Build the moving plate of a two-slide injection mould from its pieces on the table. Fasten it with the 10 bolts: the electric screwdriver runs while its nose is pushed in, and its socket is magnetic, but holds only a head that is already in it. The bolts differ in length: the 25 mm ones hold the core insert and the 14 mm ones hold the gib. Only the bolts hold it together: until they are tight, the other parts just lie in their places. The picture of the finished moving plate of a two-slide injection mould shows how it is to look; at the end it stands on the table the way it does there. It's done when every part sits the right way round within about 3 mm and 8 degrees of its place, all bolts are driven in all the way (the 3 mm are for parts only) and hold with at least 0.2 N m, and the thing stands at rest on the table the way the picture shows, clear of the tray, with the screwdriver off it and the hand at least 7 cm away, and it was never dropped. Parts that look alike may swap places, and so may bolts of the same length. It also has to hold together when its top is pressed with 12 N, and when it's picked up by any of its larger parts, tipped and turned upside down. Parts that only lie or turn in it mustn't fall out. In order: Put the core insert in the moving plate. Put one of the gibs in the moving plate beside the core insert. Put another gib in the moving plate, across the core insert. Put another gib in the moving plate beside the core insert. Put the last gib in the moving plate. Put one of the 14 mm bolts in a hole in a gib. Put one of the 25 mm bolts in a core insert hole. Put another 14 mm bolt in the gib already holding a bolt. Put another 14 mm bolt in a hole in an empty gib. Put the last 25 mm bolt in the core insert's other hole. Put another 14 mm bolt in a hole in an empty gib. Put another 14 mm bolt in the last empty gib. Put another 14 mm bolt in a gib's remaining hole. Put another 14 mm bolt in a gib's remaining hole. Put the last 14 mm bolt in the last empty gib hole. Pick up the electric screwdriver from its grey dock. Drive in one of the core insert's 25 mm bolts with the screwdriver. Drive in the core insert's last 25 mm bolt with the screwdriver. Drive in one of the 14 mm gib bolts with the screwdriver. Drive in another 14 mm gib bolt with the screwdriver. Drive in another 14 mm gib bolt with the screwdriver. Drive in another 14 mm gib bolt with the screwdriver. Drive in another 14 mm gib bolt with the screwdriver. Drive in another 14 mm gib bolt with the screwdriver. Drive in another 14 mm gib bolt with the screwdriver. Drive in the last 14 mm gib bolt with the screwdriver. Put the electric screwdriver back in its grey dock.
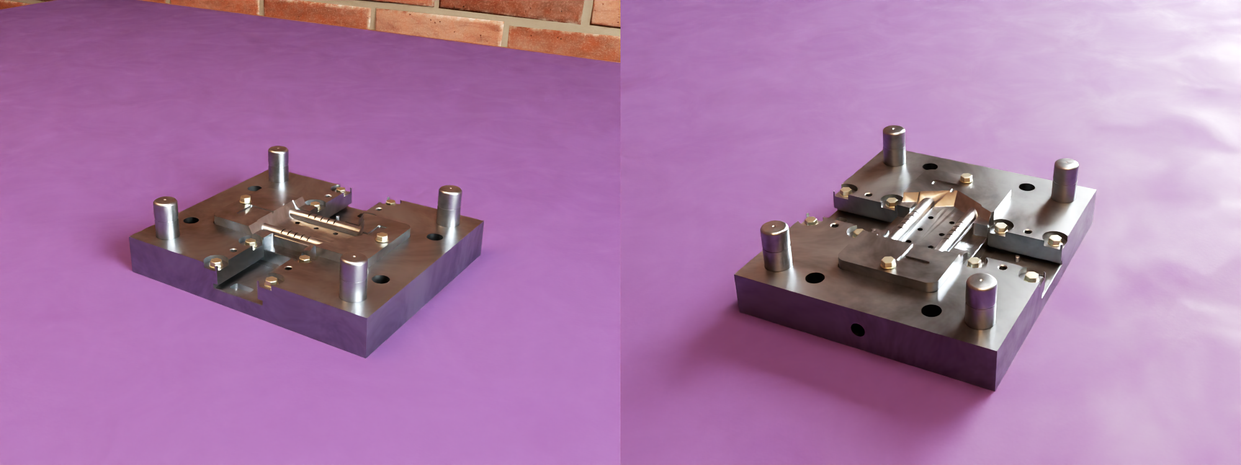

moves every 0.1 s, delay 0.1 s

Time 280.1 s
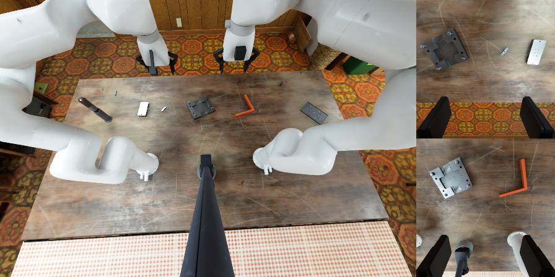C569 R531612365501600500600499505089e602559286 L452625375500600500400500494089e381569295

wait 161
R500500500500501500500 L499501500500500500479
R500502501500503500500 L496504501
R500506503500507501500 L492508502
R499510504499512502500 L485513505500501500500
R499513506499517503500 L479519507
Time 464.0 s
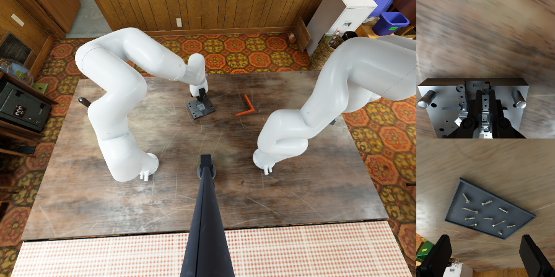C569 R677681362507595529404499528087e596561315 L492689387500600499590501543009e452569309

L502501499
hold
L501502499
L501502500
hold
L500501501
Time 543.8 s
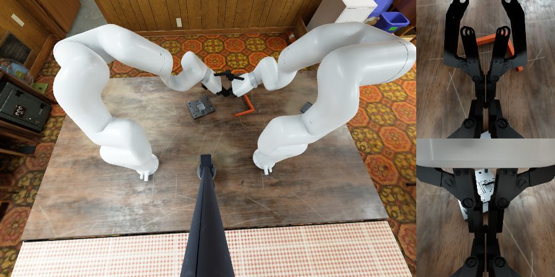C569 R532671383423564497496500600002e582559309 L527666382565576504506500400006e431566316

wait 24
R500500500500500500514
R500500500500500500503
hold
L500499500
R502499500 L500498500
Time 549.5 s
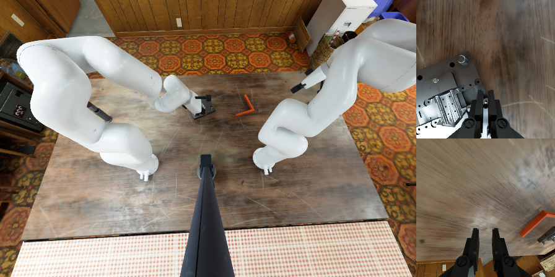C569 R643676391456590501443472423018e607567323 L496684360548588503506500400006e428559300

R536507474513472494500
R536509473512472494500
R532510476511476495500
R526510480509480495500
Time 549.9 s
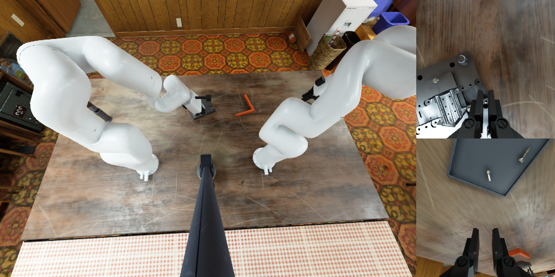C569 R658679380463593502476492403018e611568320 L496684360548588503506500400006e428559300

R517510486506485496500
R511510491504491498500
R507510494502495499500
R503508498
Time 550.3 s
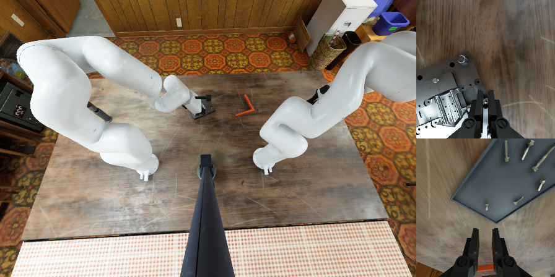C569 R664684375466594502492500400018e613569320 L496684360548588503506500400006e428559300

R500505500
R501503500
hold
R500501500
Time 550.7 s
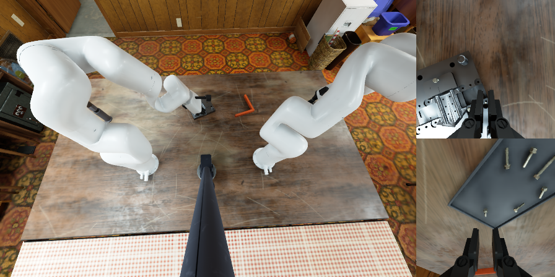C569 R664685375466594502492499400018e614569320 L496684360548588503506500400006e429559300

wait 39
R500500500500500500491
R501502500 L501502500
R501504500 L501504499
R501507500 L500505499
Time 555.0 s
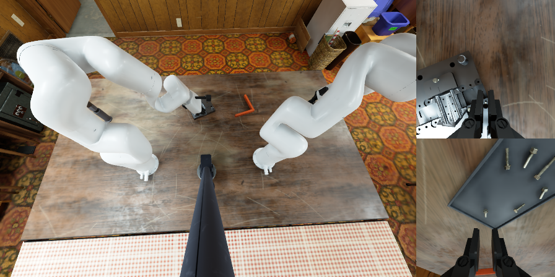C569 R664686375466594502492499400008e614569321 L496685360548588503506500400006e429560301

R501507500 L500504500
R500508499 L500503500
R500507500 L500502501
R499507500 L500502501
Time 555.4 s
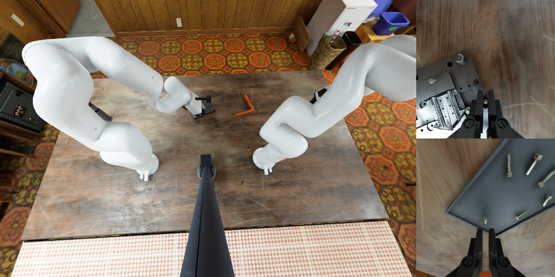C569 R665689375466594502492500400008e615571322 L496686360548588503506500400006e429560303

R500505500
R501503500 L499501501
R500503500 L498501500
R500502501500501500500 L499502498
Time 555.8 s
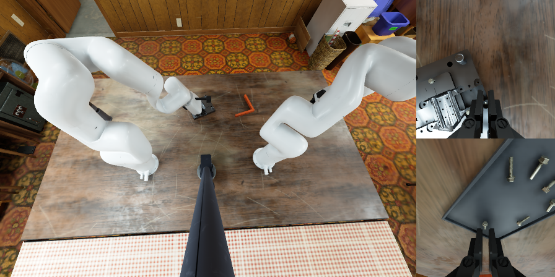C569 R665691375466594502492499400008e616571323 L496687360548588503506500400006e429560303

R500502500500502500500 L500502497
R500502500 L501501497
R500502500 L502501498
R500502500 L502501500
